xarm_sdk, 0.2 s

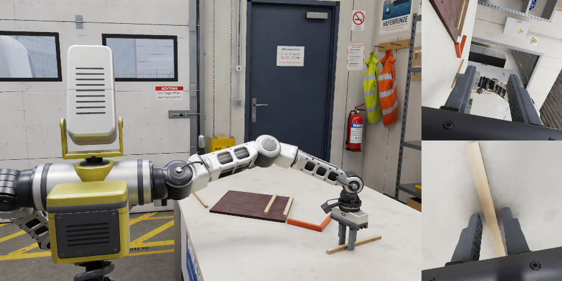R 37 -768 775, 0 0 -100, 97 26 0, 26. L 340 -281 898, 0 -100 0, 1 0 100, 40. Base. Camera -881 -129 1301, 96 -20 -17, -20 -98 0
right.set_servo_cartesian([36.7, -768.2, 775.3, 179.9, 0.0, 105.2])
right.set_gripper_position(201)
left.set_servo_cartesian([339.9, -281.4, 898.4, 90.1, 0.3, 0.0])
left.set_gripper_position(306)
base.move(0.0, 0.0, 0.0)

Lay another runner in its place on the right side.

right.set_servo_cartesian([36.9, -768.9, 775.7, 179.9, 0.1, 105.2])
base.move(0.2, 0.0, 0.0)
